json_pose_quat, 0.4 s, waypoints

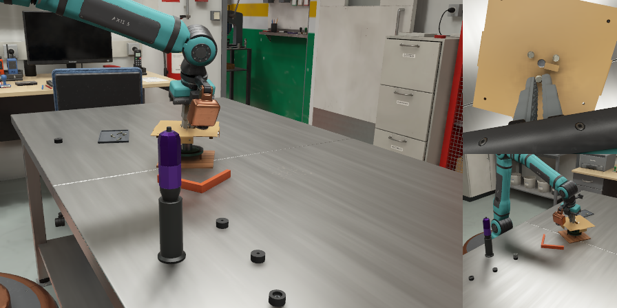R 675 -13 114, 3 33 -94, 100 -9 0, 8. Base. Camera 155 -1115 398, 49 82 -29, 86 -51 2
{"arm": {"position": [0.675, -0.013, 0.114], "rotation": [0.114, -0.729, -0.663, -0.124], "gripper": 0.008}, "base": [0.000, 0.000, 0.000]}

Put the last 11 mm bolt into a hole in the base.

{"arm": {"position": [0.675, -0.013, 0.111], "gripper": 0.000}}
